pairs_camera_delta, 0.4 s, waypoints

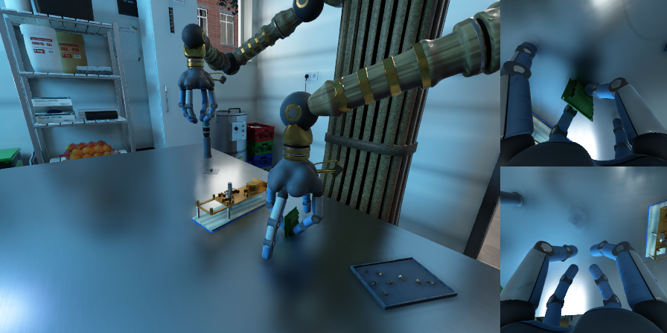R -202 -190 901, -1 95 31, -26 30 -92, 40, tips 0 -29 179, 30 0 179, 0 30 179, -30 1 179. L 101 151 577, -1 95 32, 83 18 -52, 10, tips 0 17 175, 116 0 177, 0 -13 173, -116 0 176. Base. Camera 345, 1 -95 -32

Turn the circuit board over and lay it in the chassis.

R: position x=+0 y=+0 z=+0 grip=-1 thumb thumb_x=+0 thumb_y=+0 thumb_z=+0 index index_x=+0 index_y=+0 index_z=+0 middle middle_x=+0 middle_y=+0 middle_z=+0 ring ring_x=+0 ring_y=+0 ring_z=+0 | L: position x=+2 y=-1 z=+0 rotation rx=+4.2 ry=-2.0 rz=+6.3 grip=-10 thumb thumb_x=+0 thumb_y=-7 thumb_z=-3 index index_x=+0 index_y=+0 index_z=+0 middle middle_x=+0 middle_y=+8 middle_z=-4 ring ring_x=+0 ring_y=+0 ring_z=+0 | base forward=+0 left=+0 turn_left=+0.0
